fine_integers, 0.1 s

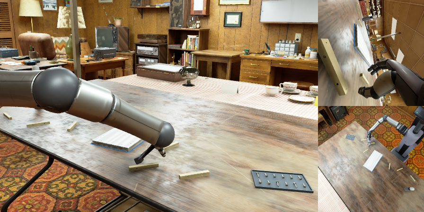R 490 -404 41, 57 11 -82, 40 83 39, 45, tips 12 11 105, 20 69 105, 5 69 105, -9 34 55. Base. Camera -221 -957 438, 76 59 -27, 62 -79 1
49002,-40380,4118,7003,24713,3660,4523,1224,1087,10454,1991,6868,10514,521,6873,10498,-857,3395,5511,0,0,0

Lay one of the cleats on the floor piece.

47019,-40154,3820,7829,26192,2785,4957,1231,827,10443,1988,7065,10504,516,7064,10486,-857,3394,5522,0,0,0
